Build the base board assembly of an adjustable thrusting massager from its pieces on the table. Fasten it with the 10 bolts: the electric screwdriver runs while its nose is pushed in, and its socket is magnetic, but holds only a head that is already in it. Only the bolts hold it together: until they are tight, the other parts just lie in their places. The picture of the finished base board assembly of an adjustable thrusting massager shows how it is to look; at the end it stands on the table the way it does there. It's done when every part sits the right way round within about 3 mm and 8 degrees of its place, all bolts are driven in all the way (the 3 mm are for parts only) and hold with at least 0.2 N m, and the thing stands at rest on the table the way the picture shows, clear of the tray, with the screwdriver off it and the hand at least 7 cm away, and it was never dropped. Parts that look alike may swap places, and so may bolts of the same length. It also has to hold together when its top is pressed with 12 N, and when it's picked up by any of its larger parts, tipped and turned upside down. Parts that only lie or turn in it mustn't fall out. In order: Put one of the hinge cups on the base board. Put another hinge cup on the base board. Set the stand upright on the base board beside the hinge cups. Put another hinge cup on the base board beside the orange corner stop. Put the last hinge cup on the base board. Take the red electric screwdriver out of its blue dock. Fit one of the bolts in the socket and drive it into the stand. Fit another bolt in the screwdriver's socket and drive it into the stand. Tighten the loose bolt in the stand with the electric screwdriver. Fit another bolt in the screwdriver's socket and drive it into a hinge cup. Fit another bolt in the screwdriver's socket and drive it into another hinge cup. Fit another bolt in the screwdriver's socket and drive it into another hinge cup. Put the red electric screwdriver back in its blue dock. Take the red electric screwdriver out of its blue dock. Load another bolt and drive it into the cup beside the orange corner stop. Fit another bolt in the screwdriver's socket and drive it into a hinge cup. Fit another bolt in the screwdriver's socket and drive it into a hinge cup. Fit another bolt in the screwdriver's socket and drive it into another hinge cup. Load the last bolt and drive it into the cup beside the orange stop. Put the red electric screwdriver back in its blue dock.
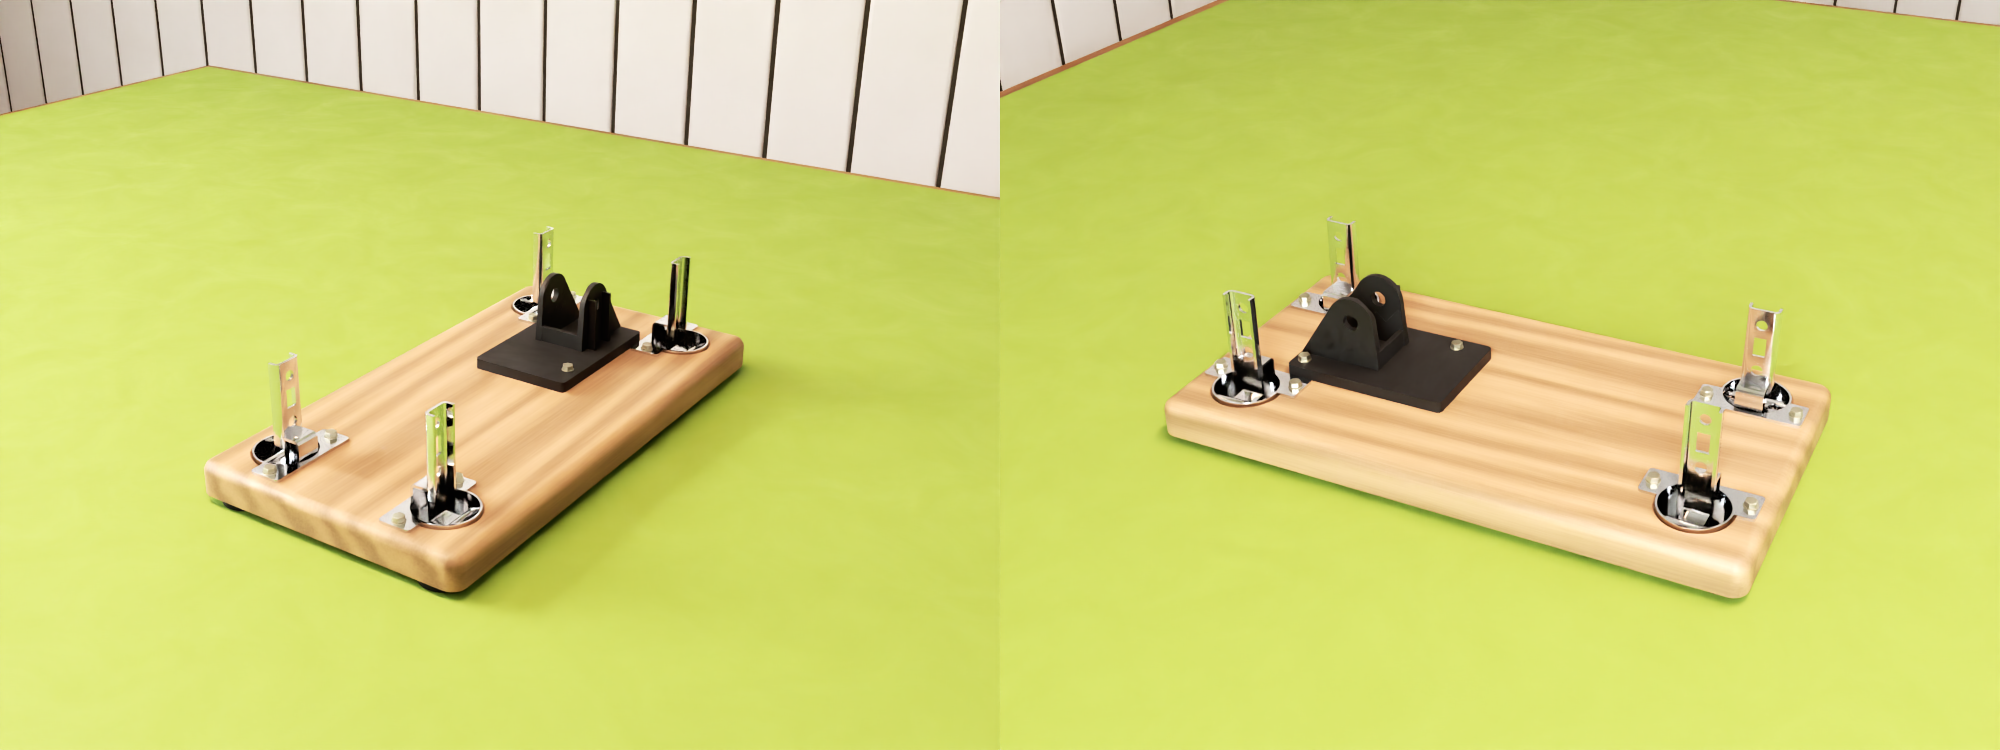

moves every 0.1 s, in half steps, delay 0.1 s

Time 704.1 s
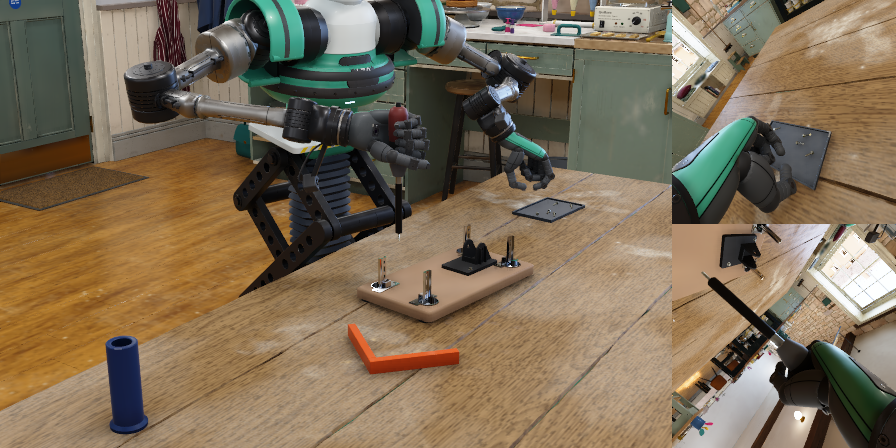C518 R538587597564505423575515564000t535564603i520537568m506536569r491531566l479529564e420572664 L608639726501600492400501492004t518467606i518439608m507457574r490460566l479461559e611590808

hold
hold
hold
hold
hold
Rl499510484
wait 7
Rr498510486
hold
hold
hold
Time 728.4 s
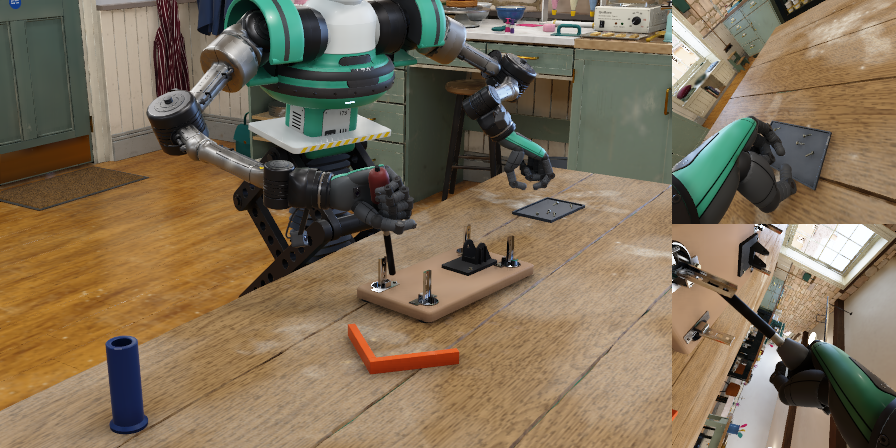C518 R531609580565522427576484562000t535564603i520538568m506536568r491531566l479529564e430586663 L608639726501600492400501492004t518467606i518439608m507457574r490460566l479461559e611590808

hold
Rm499507489
hold
R500498500
Rm500507489
hold
hold
hold
hold
Ri501506489
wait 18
R498494501 L500496500
R501476502 L500480500
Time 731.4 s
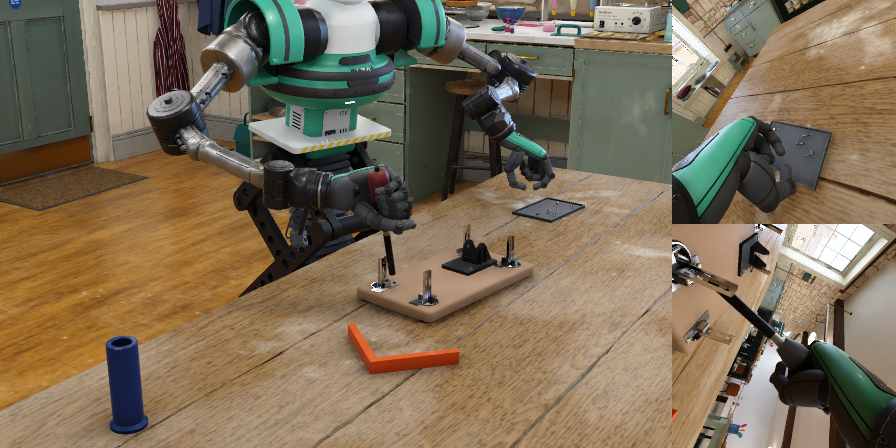C518 R531609580565522427576483562000t535564603i520538568m506536568r491531566l479529564e430586663 L608639726501600492400501492004t518467606i518439608m507457574r490460566l479461559e611590808

R501456502m499507490 L500462500
R499432503 L500440500
R498416501 L497428499
R498412501 L498424501e515476487
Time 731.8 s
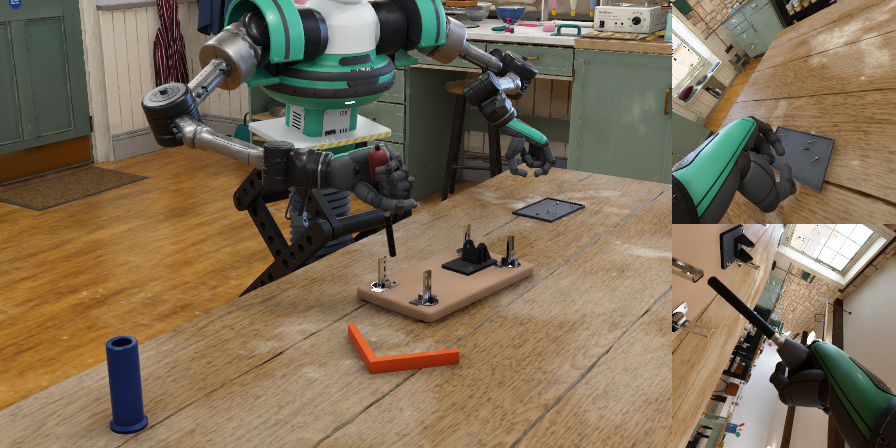C518 R531598580565522427576483562000t535564603i520538568m505536569r491531566l479529564e428582662 L608630725501600492400501492004t518467606i518439608m507457574r490460566l479461559e612589807

R500418500 L501430502e524454486
R501436502 L502444503e525444491
R499454503m500507490 L502462503e518454495
R499478503 L499480503
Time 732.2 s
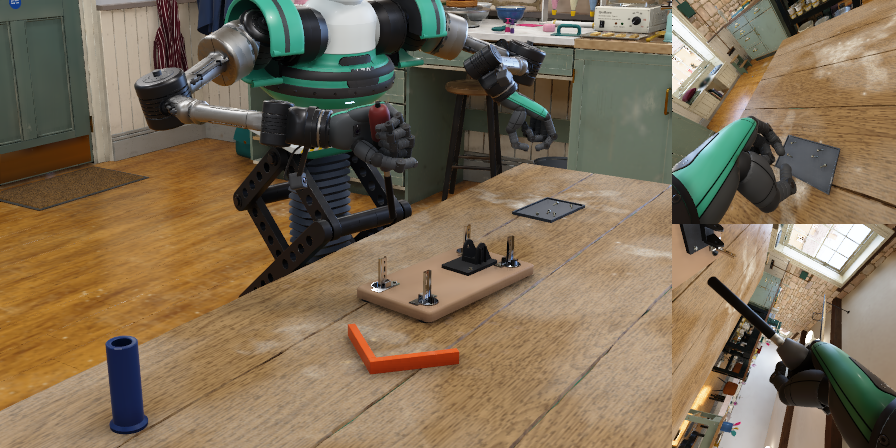C518 R531583580564522427576484562000t535564603i520538568m505536569r491531566l479529564e426575661 L608616726502600492400501492004t518467606i518439608m507457574r490460566l479461559e616581805

hold
hold
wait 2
R498496501 B500499500
B501494500
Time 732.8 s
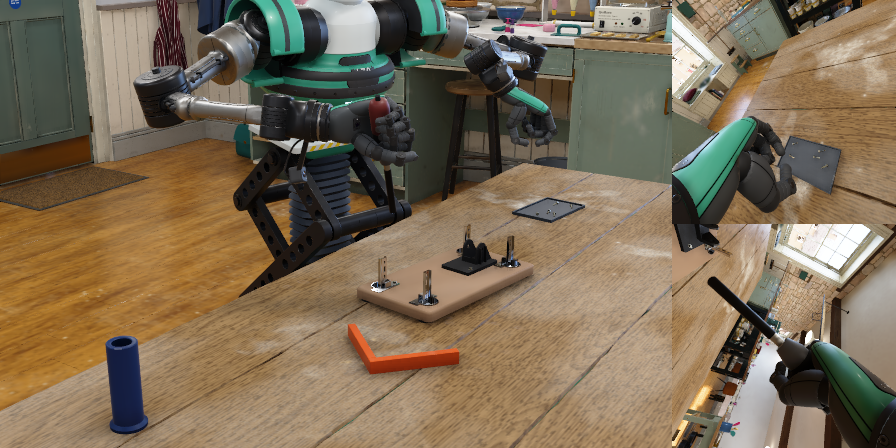C518 R531582581565522427576484562000t535564603i520538568m505536569r491531566l479529564e425574661 L608615726501600492400501492004t518467606i518439608m507457574r490460566l479461559e617578804

Rm500507489 B503486500
R496500498 B505477500
B507469500
B509461501
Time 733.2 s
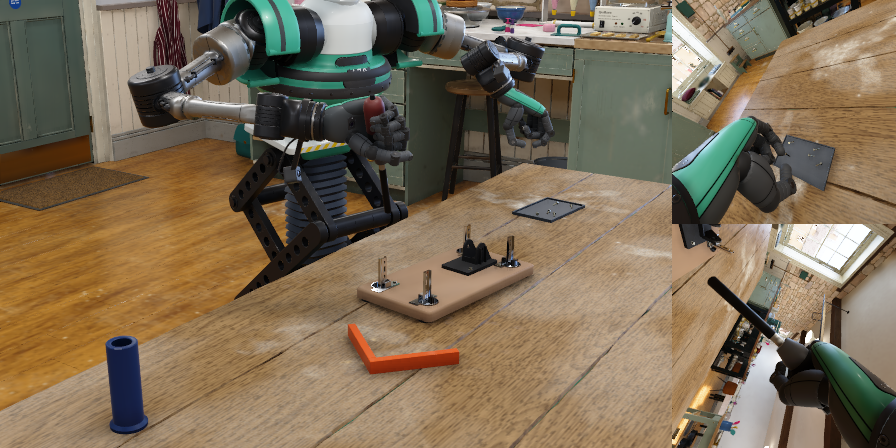C518 R528581577564522427576484562000t535564603i520538568m506536569r491531566l479529564e422574656 L604615722501600492400500492004t518467606i518439608m507457574r490460566l479461559e613578800

B510454501
B511447501
B513442500
Ri500506489 B514437500
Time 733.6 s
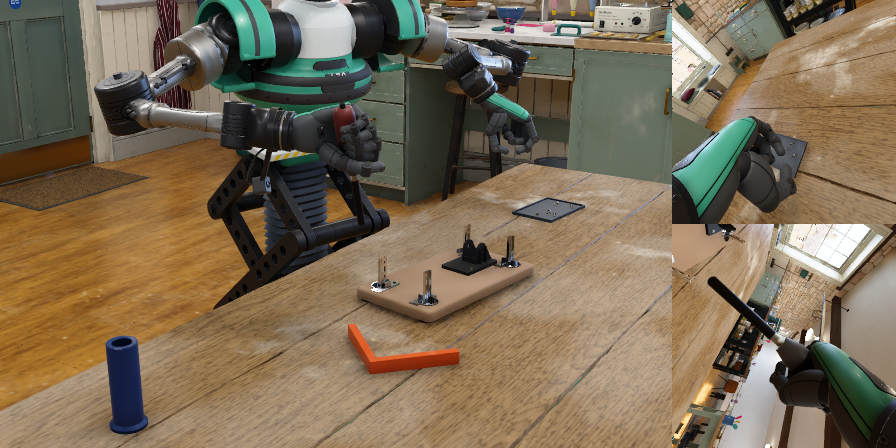C518 R516581562565522427576484563000t535564603i520538568m506536569r491531566l479529564e410574641 L592615707501600492400500492004t518467606i518439608m507457574r490460566l479461559e601578785

B514433501
B515431501
B515430501
B515430501
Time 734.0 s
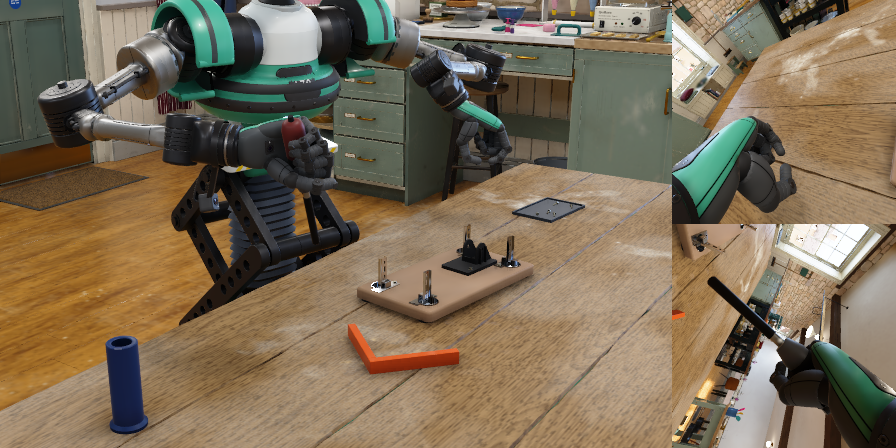C518 R498582539565522427576484563000t535564603i520538568m506536569r491531566l479529564e392574619 L574615685501600492400501491004t518467606i518439608m507457574r490460566l479461559e583578764

B515431501
B515434500
B513438500
B512442501
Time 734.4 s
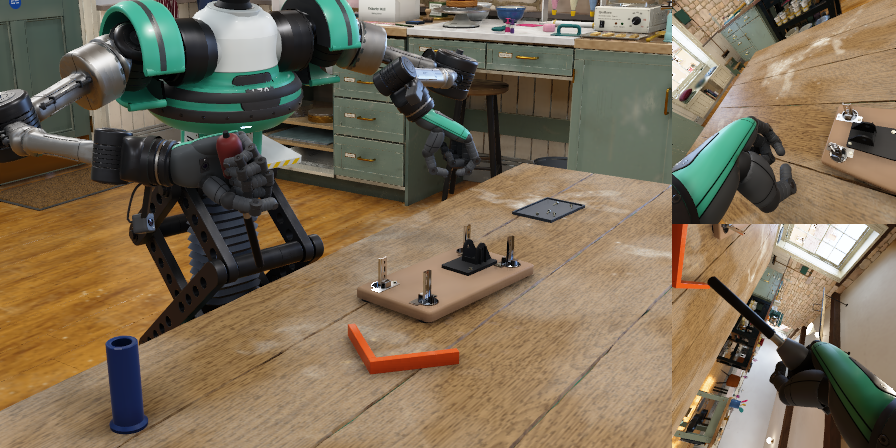C518 R479582516565522427576483563000t535564603i520538568m506536569r491531566l479529564e373574596 L555615662502600492400501491004t518467606i518439608m507457574r490460566l479461559e564578741

B511447501
B510454501
B509462500
B507469500
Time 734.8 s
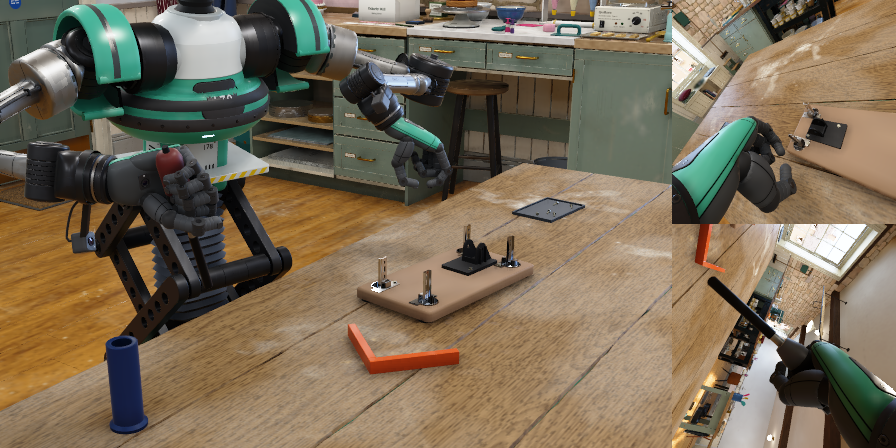C518 R465582498565522428576483563000t535564603i520538568m506536569r491531566l479529564e359574578 L540615644502600493400501491004t518467606i518439608m507457574r490460566l479461559e549578723

B505478500
B503487500
Ri501506489
hold
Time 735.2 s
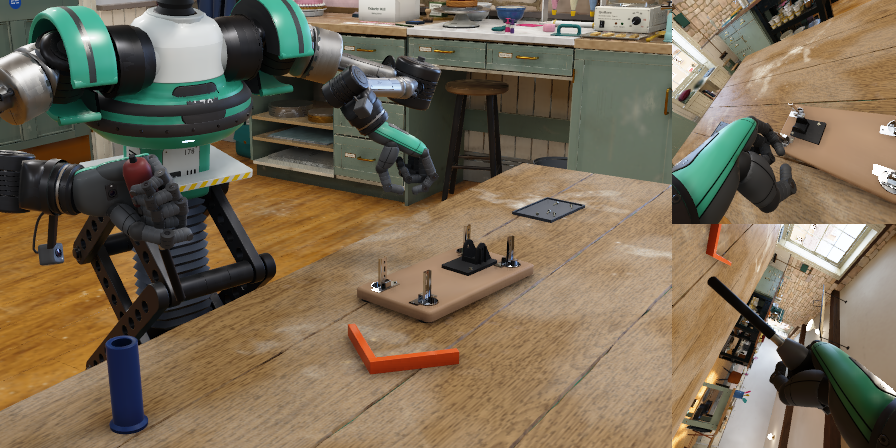C518 R458582490565522428576483563000t535564603i520538568m506536569r491531566l479529564e353574570 L534615636502600493400501491004t518467606i518439608m507457574r490460566l479461559e543578715

Rm499507489
hold
hold
hold
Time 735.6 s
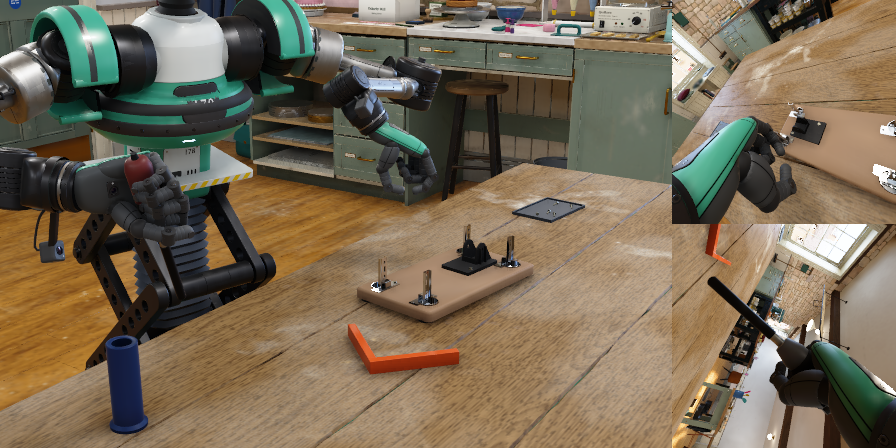C518 R459582490565522428576484563000t535564603i520538568m505536569r491531566l479529564e352574570 L534615636501600492400501491004t518467606i518439608m507457574r490460566l479461559e543578715

hold
hold
Rm500507489r498509486
hold
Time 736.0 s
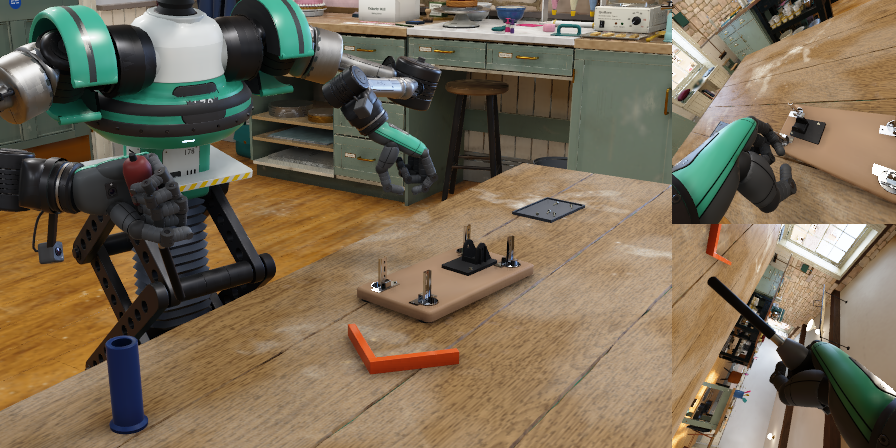C518 R459582490565522428576484563000t535564603i520538568m505536569r491531566l479529564e352574570 L534615636501600492400501491004t518467606i518439608m507457574r490460566l479461559e543578715

hold
hold
hold
hold
hold
hold
hold
hold
hold
hold
Rr499509485
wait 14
R493496504498500501500
R477494516491500505500
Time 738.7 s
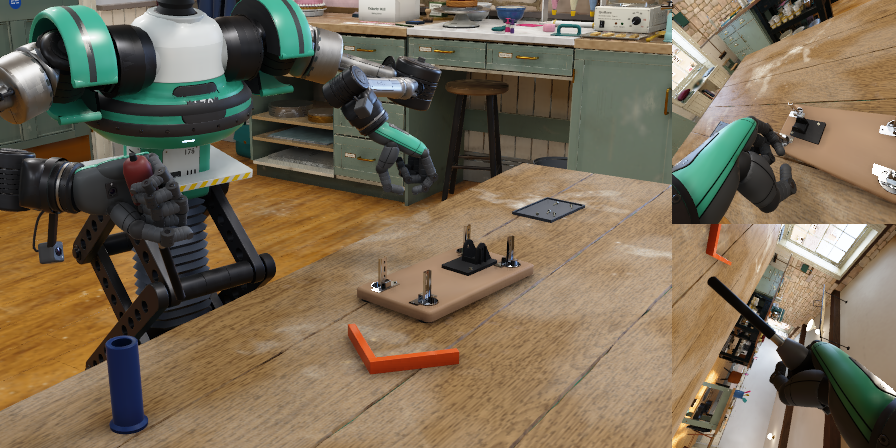C518 R459582490565522427576484563000t535564603i520538568m505536569r491531565l479529564e352574570 L534615636501600492400501491004t518467606i518439608m507457574r490460566l479461559e543578715

R457492529482500508500
R436492541474502510500r499509486
R426490549472502511500
R435490548472498511500
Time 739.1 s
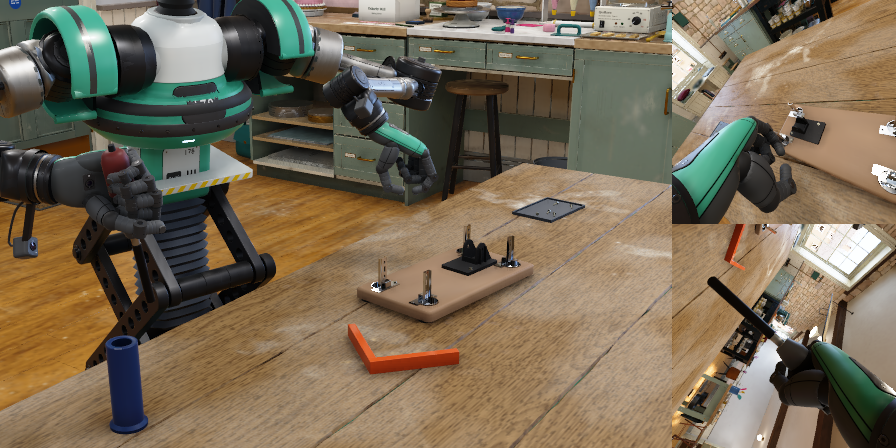C518 R448580496563514424577497563000t535564603i520538568m505536569r491531566l479529564e343568575 L534615636501600492400501491004t518467606i518439608m507457574r490460566l479461559e543578715

R446492542475498512500e463388537
R450494533478500510500
R452492525483502507500
R466498517489500504500
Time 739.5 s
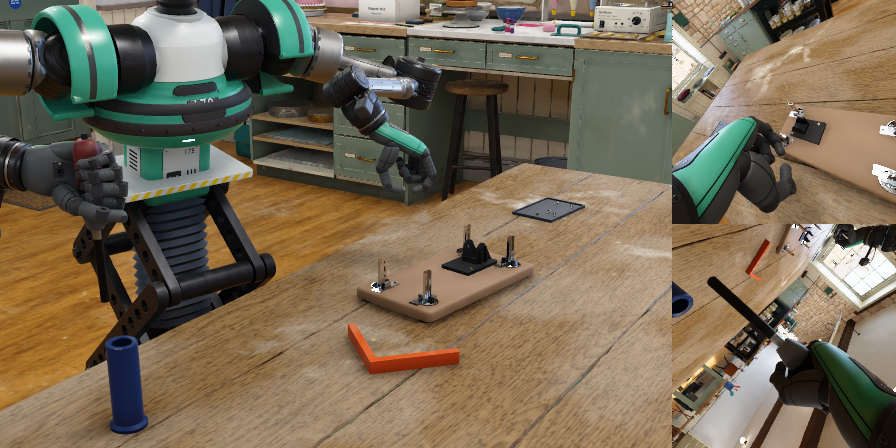C518 R437578505563505422577514563000t535564603i520538568m505536569r491531566l479529564e333547583 L534615636501600492400501491004t518467606i518439608m507457574r490460566l479461559e543578715

R483498507
hold
R500498500
hold
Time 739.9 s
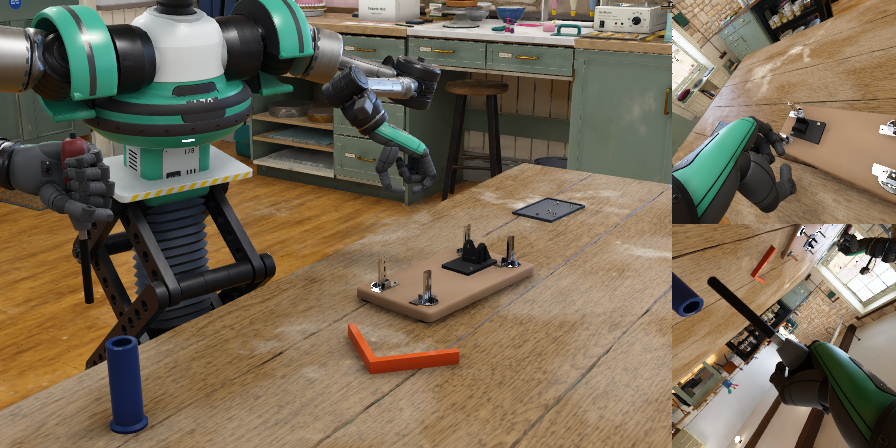C518 R433578506563503422576517562000t535564603i520538568m505536569r491531566l479529564e331542586 L534615636501600492400501491004t518467606i518439608m507457574r490460566l479461559e543578715

hold
hold
hold
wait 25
R508500493
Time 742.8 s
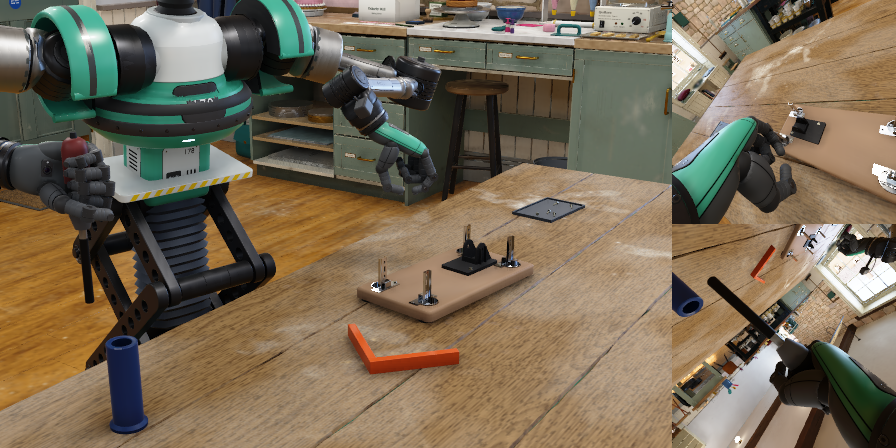C518 R433578506563503422576517562000t535564603i520538568m505536569r491531566l479529564e331542586 L534615636501600492400501491004t518467606i518439608m507457574r490460566l479461559e543578715

R520502479
R533504465
R542502456
R540504452
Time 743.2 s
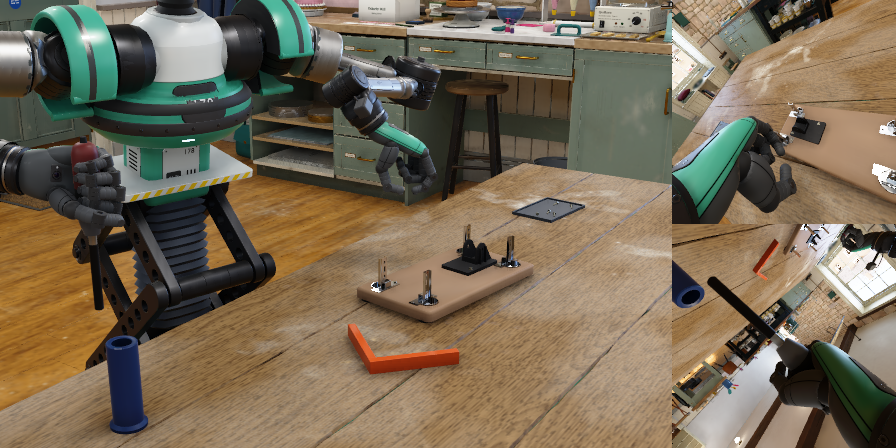C518 R439579501563503422576518562000t535564603i520538568m505536569r491531566l479529564e334548583 L534615636501600492400501491004t518467606i518439608m507457574r490460566l479461559e543578715

R537510451503502501500i500507489
R530518464
R519526485
R505532497m500507488
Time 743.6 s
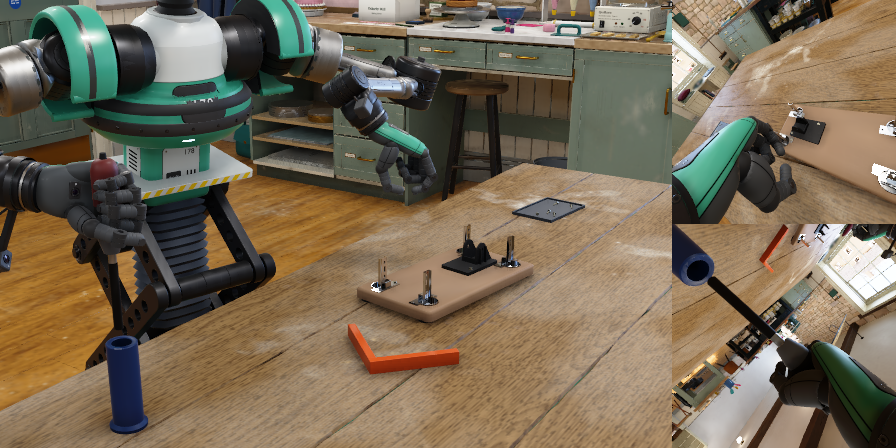C518 R446582492563503422576517562000t535564603i520538568m505536569r491531566l479529564e341567576 L534615636501600492400501491004t518467606i518439608m507457574r490460566l479461559e543578715

R499532503
R499532503502500499500
R499538503
R501546502
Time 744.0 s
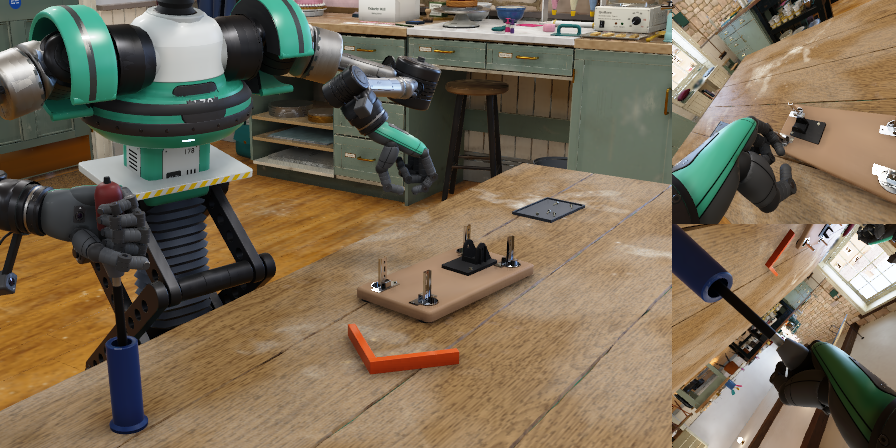C518 R446590492563503422577516562000t535564603i520538568m506536568r491531566l479529564e343571576 L534615636501600492400501491004t518467606i518439608m507457574r490460566l479461559e543578715

R501552502
R500552500m500507489
R500550500i501506489
R498542501
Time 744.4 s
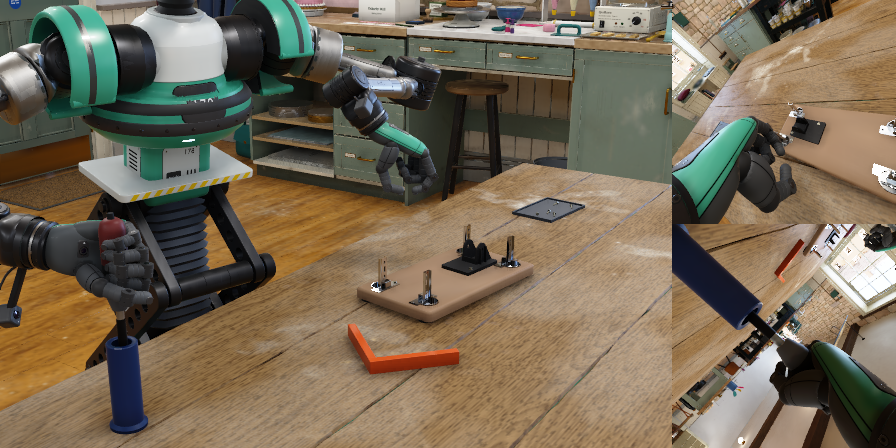C518 R446601492563503422577516562000t535564603i520538568m506536568r491531566l479529564e344577577 L534615636501600492400501491004t518467606i518439608m507457574r490460566l479461559e543578715

R498532501
R498524501
R499522503
R499516503r498509486
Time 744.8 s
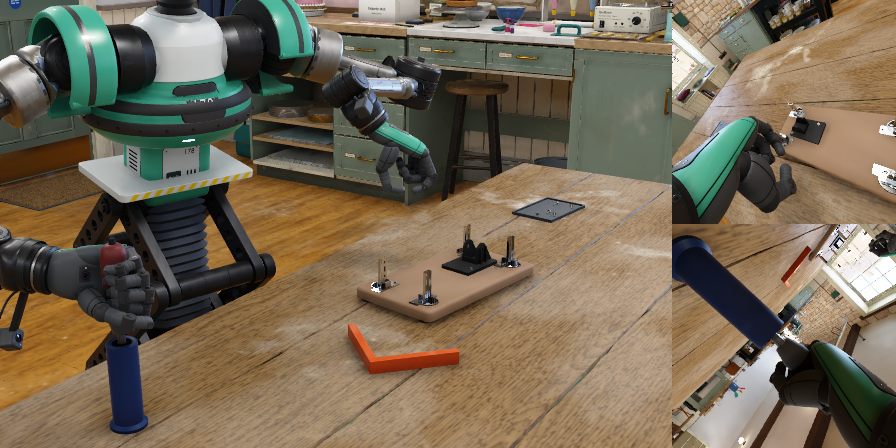C518 R446608492563503422577516562000t535564603i520538568m506536568r491531566l479529564e346582577 L534615636501600492400501491004t518467606i518439608m507457574r490460566l479461559e543578715

hold
hold
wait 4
R500500500
R500504500r499509486
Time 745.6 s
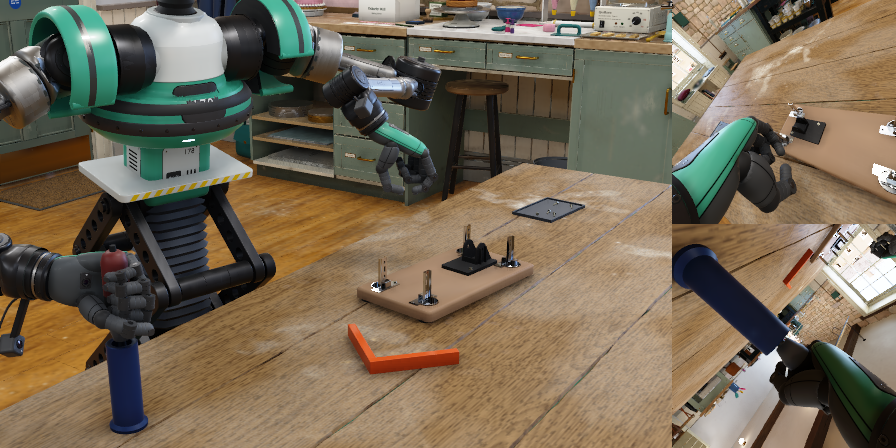C518 R446609492563503422577516562000t535564603i520538568m506536568r491531566l479529564e347583578 L534615636501600492400501491004t518467606i518439608m507457574r490460566l479461559e543578715

R501508502
R501508502
R500506500m499507489
R500506500
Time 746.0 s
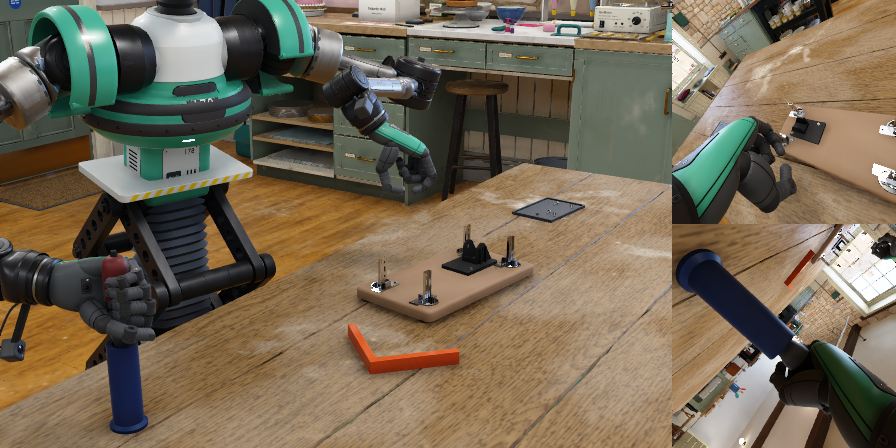C518 R446611492563503422577516562000t535564603i520538568m506536568r491531566l479529564e347584578 L534615636501600492400501491004t518467606i518439608m507457574r490460566l479461559e543578715

R500508500
R500508500
R501508502
R500498500
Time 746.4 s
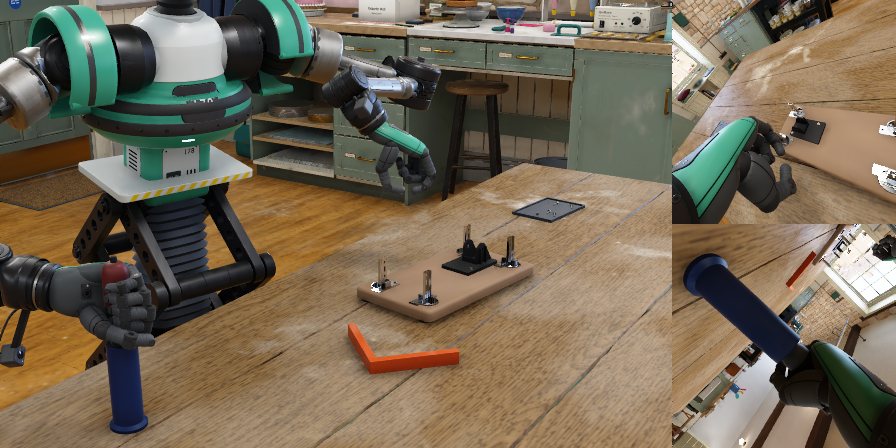C518 R446613491563503422576516562000t535564603i520538568m505536568r491531566l479529564e348585578 L534615636501600492400501491004t518467606i518439608m507457574r490460566l479461559e543578715

R501498502
hold
hold
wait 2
Rm500507490
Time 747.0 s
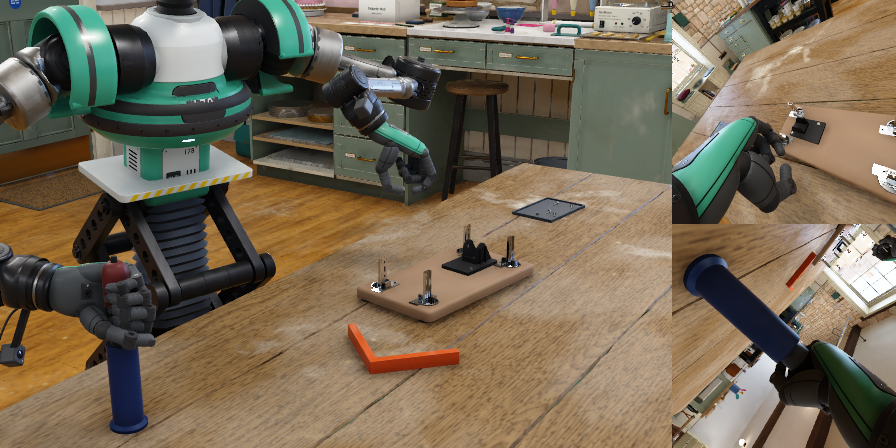C518 R446613491563503422576517562000t535564603i520538568m505536568r491531565l479529564e348585578 L534615636501600492400501491004t518467606i518439608m507457574r490460566l479461559e543578715

Ri500502497m500502498r500504495l499506492
Rt499498503i500500504m500502499
Rt497482515i500501528m500502512r499502500l500505493
Rt492457523i502524552m499523543r498509530l500503511
Rt486443517i504556550m499551552r496537552l497522537
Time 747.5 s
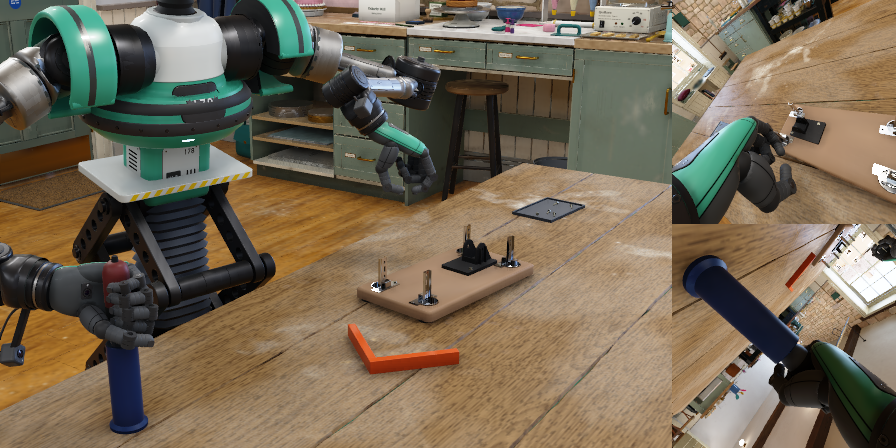C518 R446613492563504422576516563000t535558609i519536578m505536573r491532568l478531567e348585578 L534615636501600492400501491004t518467606i518439608m507457574r490460566l479461559e543578715

Rt486452506i501562524m499560537r498571546l493557539
Rt488466497i499537502m500545511r498563521l493564521
Rt493482496i498515497r500535501l496546499
Rm500510499r500511498l501518495
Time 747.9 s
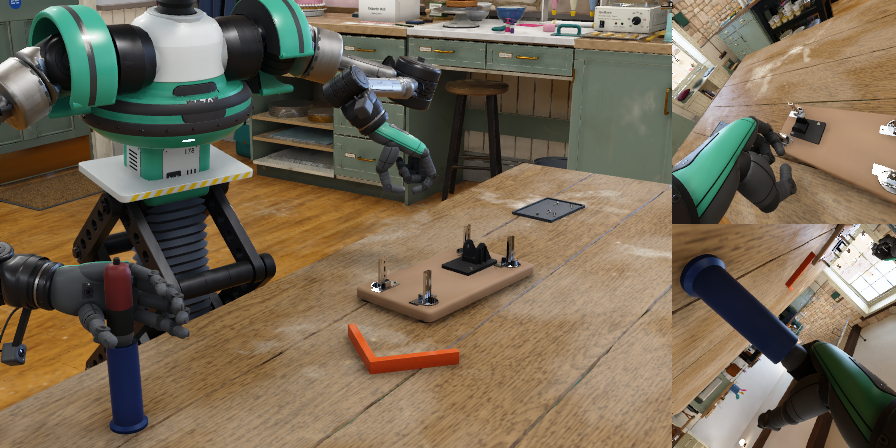C518 R446613492563504422576516562085t519497625i522598626m504597626r487595624l472583609e348585578 L534615636501600492400501491004t518467606i518439608m507457574r490460566l479461559e543578715

Rt499496499i500504499r500504499l502506497
R496500505i500502500l501504498
R485502518i500502500
R474502531i500501500
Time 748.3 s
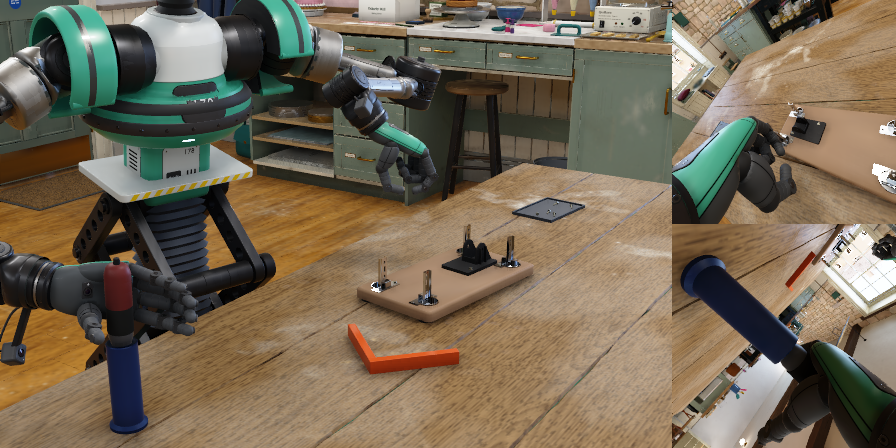C518 R446613492563504422577516562096t515488623i521604625m504606625r487607622l473601604e347585578 L534615636501600492400501491004t518467606i518439608m507457574r490460566l479461559e543578715

R465500543
R461496550
R461496552i500501500
R461496550
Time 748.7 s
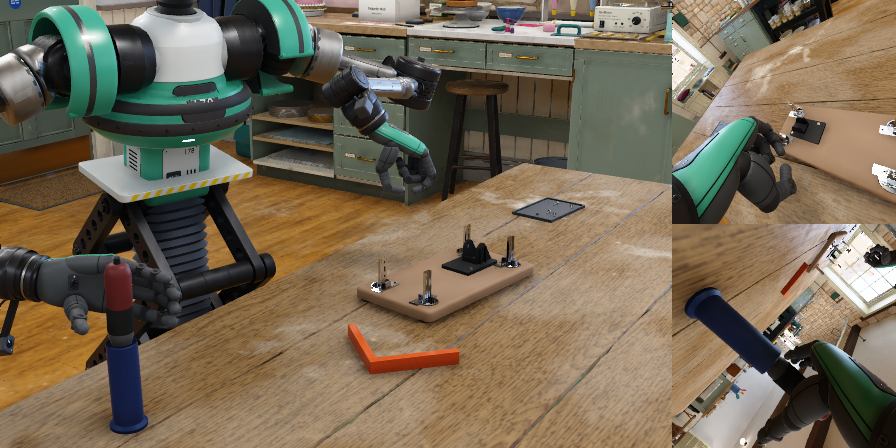C518 R439613500562504422577516562096t515488623i521605624m504606625r487607622l472604603e339580583 L534615636501600492400501491004t518467606i518439608m507457574r490460566l479461559e543578715

R461498550
R463500549
R466500542
R473500529
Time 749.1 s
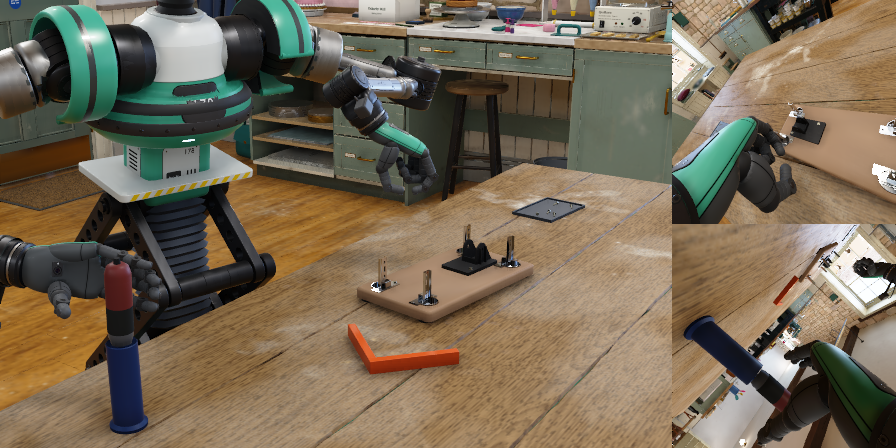C518 R431613511563504422577516562096t515488623i521604625m504606625r487607622l472604603e330575591 L534615636501600492400501491004t518467606i518439608m507457574r490460566l479461559e543578715

R485500513
hold
R500498500
hold
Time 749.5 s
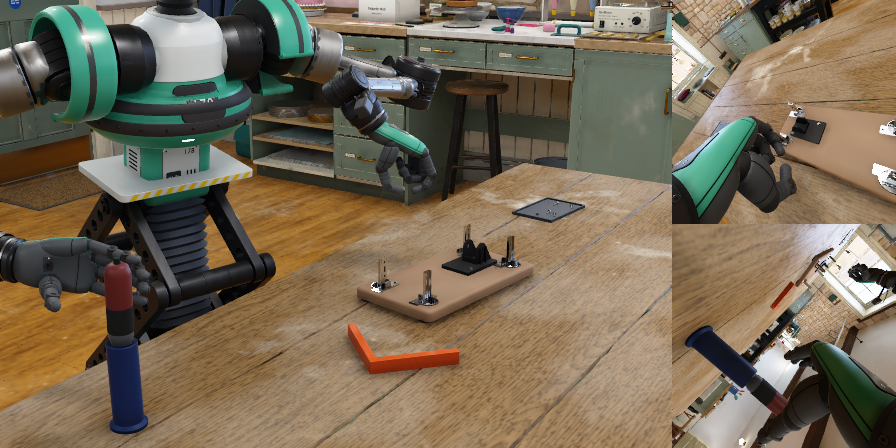C518 R427613515563504422577516562096t515488623i521604625m504606625r487607622l472604603e327576596 L534615636501600492400501491004t518467606i518439608m507457574r490460566l479461559e543578715

hold
hold
hold
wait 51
R504502491502500503500
